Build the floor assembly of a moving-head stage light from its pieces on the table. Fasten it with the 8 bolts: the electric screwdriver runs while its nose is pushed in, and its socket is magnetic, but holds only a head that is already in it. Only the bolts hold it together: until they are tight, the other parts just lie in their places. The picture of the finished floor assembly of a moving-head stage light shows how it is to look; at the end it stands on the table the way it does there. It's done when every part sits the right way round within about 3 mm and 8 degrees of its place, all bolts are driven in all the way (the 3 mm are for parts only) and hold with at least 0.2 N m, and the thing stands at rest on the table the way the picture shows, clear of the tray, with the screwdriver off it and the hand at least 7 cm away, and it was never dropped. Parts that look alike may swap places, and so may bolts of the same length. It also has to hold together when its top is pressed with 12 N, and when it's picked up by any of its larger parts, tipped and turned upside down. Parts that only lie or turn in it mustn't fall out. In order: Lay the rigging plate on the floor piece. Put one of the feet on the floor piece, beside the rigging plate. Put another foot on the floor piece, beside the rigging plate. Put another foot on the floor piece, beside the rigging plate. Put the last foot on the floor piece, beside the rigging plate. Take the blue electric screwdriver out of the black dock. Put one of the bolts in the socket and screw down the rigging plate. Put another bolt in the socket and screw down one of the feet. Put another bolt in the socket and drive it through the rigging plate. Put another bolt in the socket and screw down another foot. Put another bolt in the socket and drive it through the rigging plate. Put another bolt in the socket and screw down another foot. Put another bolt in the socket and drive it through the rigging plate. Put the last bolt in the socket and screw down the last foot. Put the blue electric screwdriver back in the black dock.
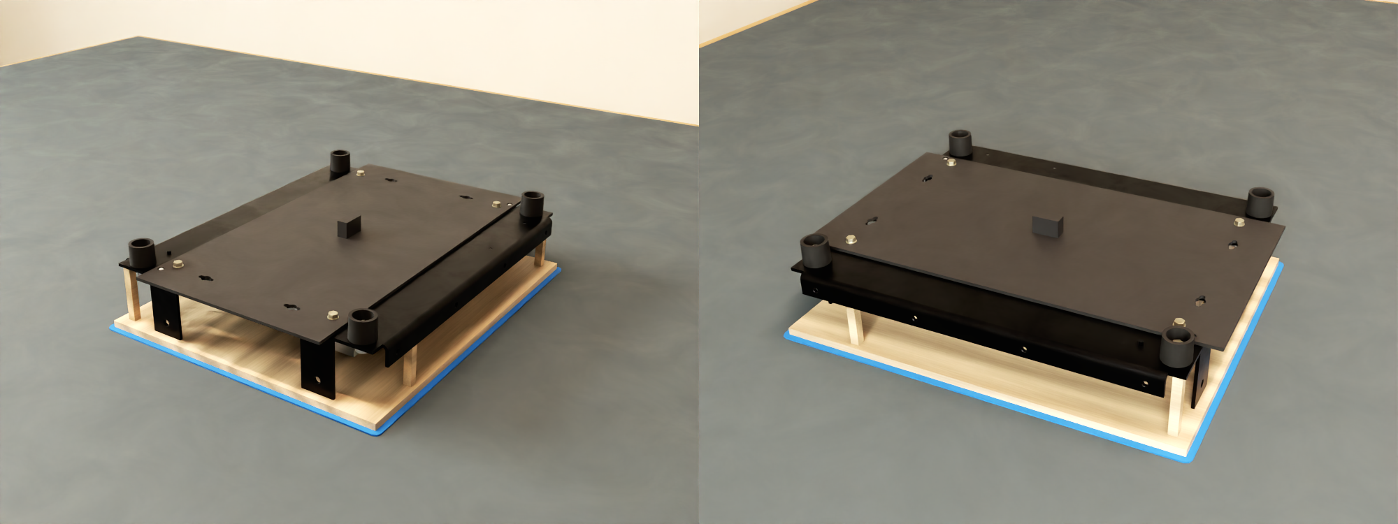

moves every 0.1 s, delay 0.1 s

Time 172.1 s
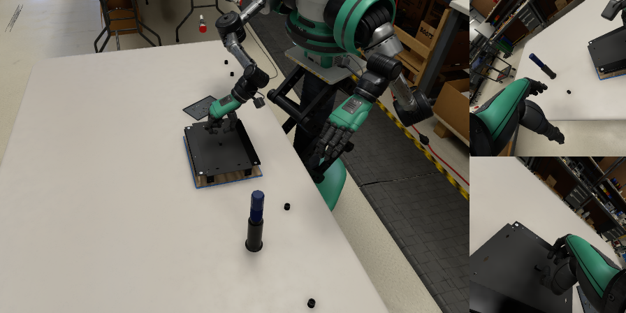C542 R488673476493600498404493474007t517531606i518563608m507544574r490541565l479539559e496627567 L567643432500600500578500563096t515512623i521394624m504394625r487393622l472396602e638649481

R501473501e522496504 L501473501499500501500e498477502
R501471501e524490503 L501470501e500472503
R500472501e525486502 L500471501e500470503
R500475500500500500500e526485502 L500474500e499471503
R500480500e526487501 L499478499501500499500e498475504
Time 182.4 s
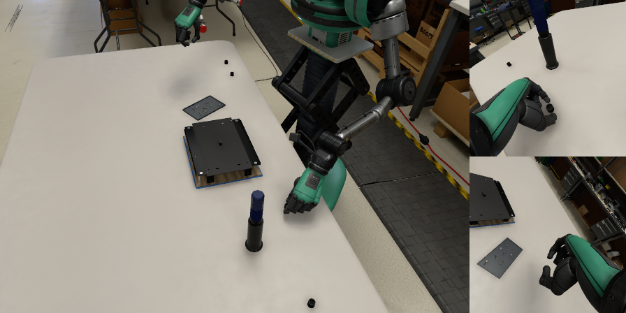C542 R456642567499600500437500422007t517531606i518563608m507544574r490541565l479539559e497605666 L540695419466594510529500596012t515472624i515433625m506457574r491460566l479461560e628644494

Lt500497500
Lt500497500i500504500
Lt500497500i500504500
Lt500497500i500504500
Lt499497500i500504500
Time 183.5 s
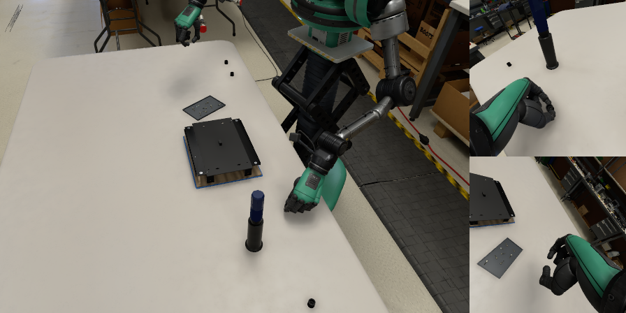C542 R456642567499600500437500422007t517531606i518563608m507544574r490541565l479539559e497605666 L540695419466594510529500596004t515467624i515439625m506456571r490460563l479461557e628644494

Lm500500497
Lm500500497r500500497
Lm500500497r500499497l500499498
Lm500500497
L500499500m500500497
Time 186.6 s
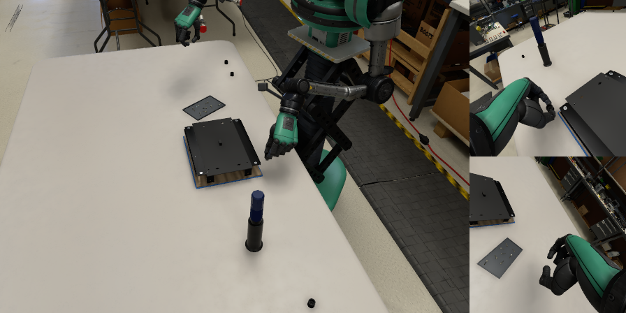C542 R456641567499600500437500422007t517531606i518563608m507544574r490541565l479539559e497605666 L526677454465594498495500600004t515467624i516439625m506455565r490458557l478459552e619652514

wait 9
Lt502493498
hold
hold
hold
Lt500493498
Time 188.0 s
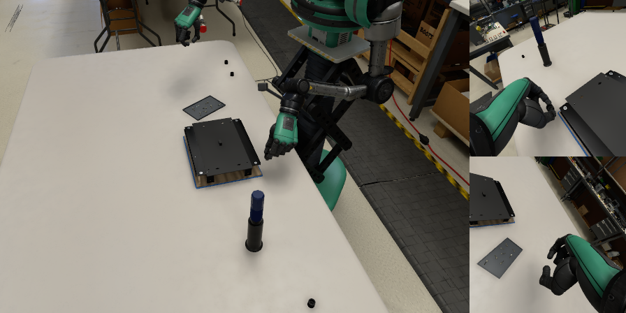C542 R456641567499600500437500422007t517531606i518563608m507544574r490541565l479539559e497605666 L526677454465594498495500600004t517466624i516439625m506455565r490458557l478459552e619652514

hold
hold
hold
hold
hold
hold
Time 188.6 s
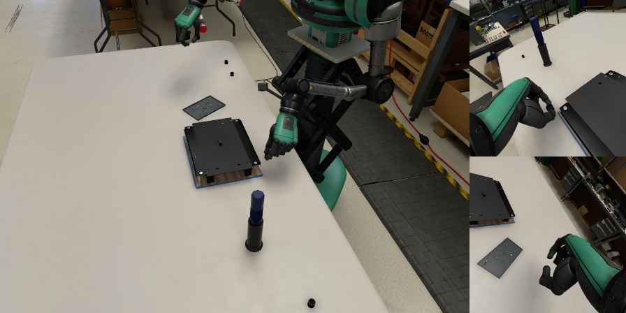C542 R456641567499600500437500422007t517531606i518563608m507544574r490541565l479539559e497605666 L526677454465594498495500600004t516466624i516439625m506455565r490458557l478459552e619652514

hold
hold
hold
hold
hold
hold
hold
hold
Lt500493498
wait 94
L499500501
L496501501
L491502501
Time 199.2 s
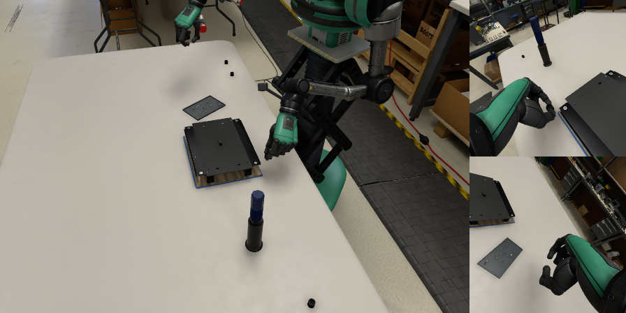C542 R456641567499600500437500422007t517531606i518563608m507544574r490541565l479539559e497605666 L526677454465594498495500600004t516466624i516439625m506455565r490458557l478459552e618652514

L485505501
L481508501
L483510500e488500495
L488510500e494499491
L494508500
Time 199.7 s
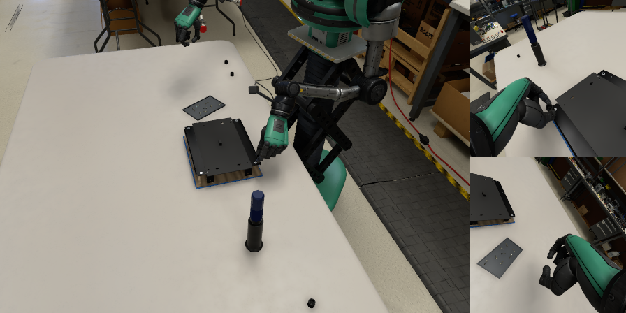C542 R456642567499600500437500422007t517531606i518563608m507544574r490541565l479539559e497605666 L518681455465594498495500600004t516466624i516439625m506455565r490458557l478459552e612653511

L498506500
L500502500
Lt500495499i501505499
Lt500499500i500501500
L500500500t500501500i500499500
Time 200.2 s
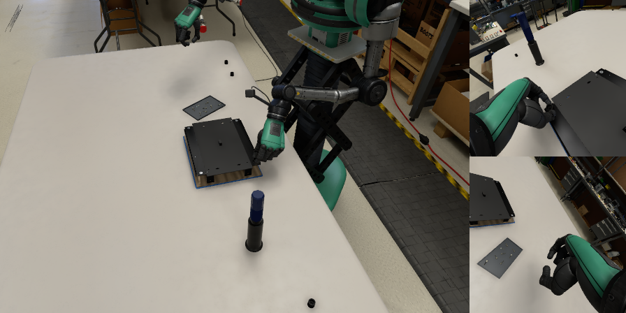C542 R456641567499600500437500422007t517531606i518563608m507544574r490541565l479539559e497605666 L517682455465594498495500600005t516467624i516439625m506455565r490458557l478459552e612653511

Lt500501500i500499500
Lt500502500i500498500
Lt500502500i499497500
Lt500504500i499496500
Lt500504500m500501503r500501503l500501502
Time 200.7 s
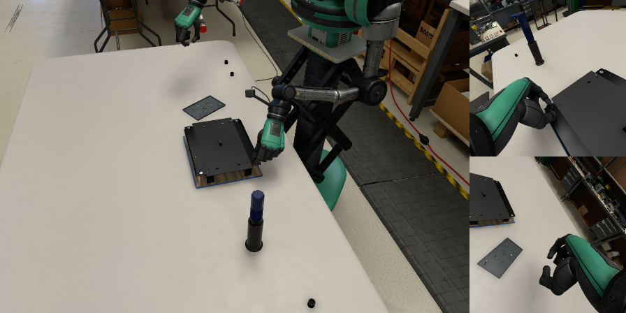C542 R456641567499600500437500422007t517531606i518563608m507544574r490541565l479539559e497605666 L517683455465594498495500600009t515469624i515436625m506455565r490458557l479459552e612653511

Li500498500m500501505r500501505l500501504
Lt500502500m500500506r500501505l500501505
Lm500500506r500501505l500501505
Lm500501504r500501504
Lm500500502
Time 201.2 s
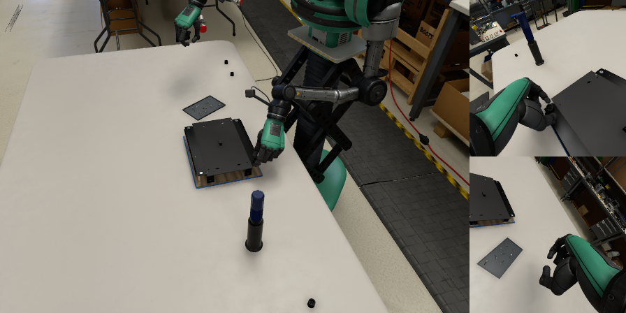C542 R456641567499600500437500422007t517531606i518563608m507544574r490541565l479539559e497605666 L517683455465594498495500600013t515473624i515433625m506456573r490459564l479461558e612653511

Lm500500501l500500501
Lm500500501r500500501
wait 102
L500498500
L500494500
L500488500
L499479500
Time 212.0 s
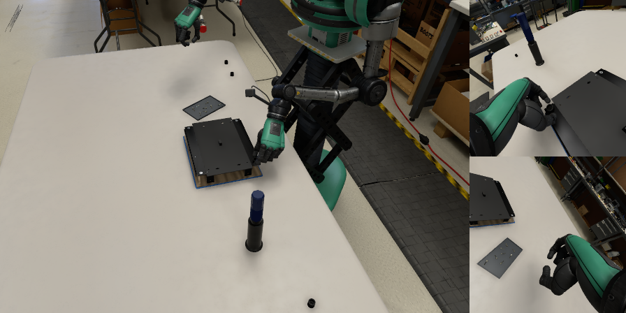C542 R456641567499600500437500422007t517531606i518563608m507544574r490541565l479539559e497605666 L517681455465593498495500600013t515473624i515433625m506457574r490460566l479461559e612653511

L499470500e495498493
L500460500
L500455501
L501452501
L501454500
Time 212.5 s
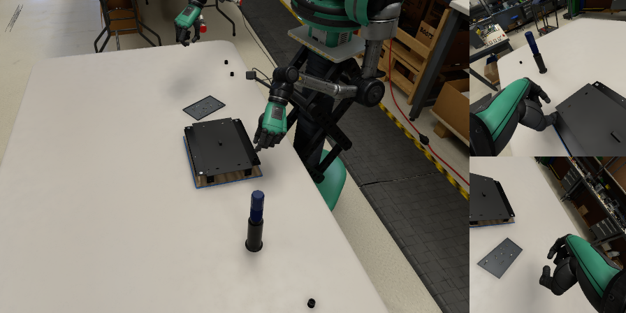C542 R456641567499600501437500422007t517531606i518563608m507544574r490541565l479539559e497605666 L517660455464593498495500600013t515473624i515433625m506457574r490460566l479461559e607652507

L501460499e484496486
L500468499
L500478499
L500486499
hold
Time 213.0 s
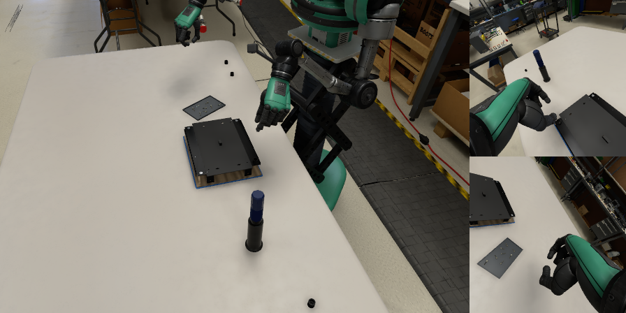C542 R456641567499600500437500422007t517531606i518563608m507544574r490541565l479539559e497605666 L517645455464593498495500600013t515473624i515433625m506457574r490460566l479461559e600650502

L500498500
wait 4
B500501500
B502507499
B506519497
B510533495
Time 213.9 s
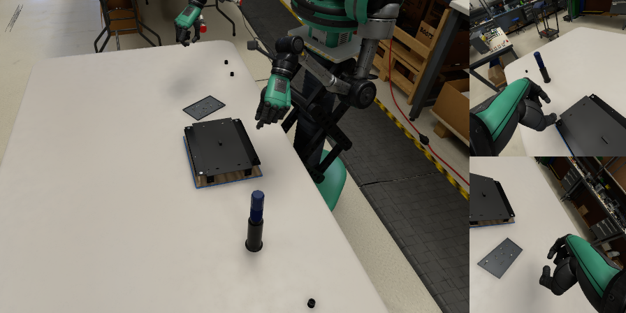C542 R457642565500600500437500422007t517531606i518563608m507544574r490541565l479539559e498605663 L517644453465594498495501600013t515473624i515433625m506457574r490460566l479461559e600650499

B513545493
B516554492
B517560491
B518561491
B517558491
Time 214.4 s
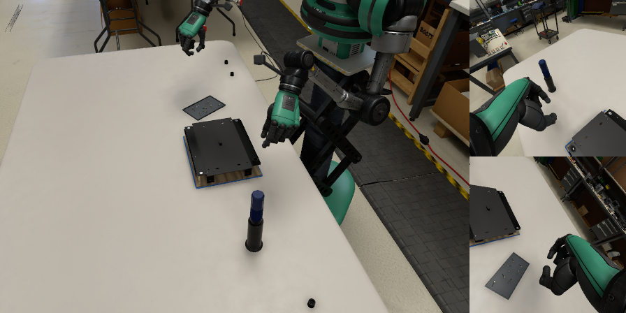C542 R464641543499600501435500424007t517531606i518563608m507544574r490541565l479539559e509605638 L522645429465593499498500600013t515473624i515433625m506457574r490460566l479461559e606650470

B515552492
B512543494
B509531496
B505517498
hold
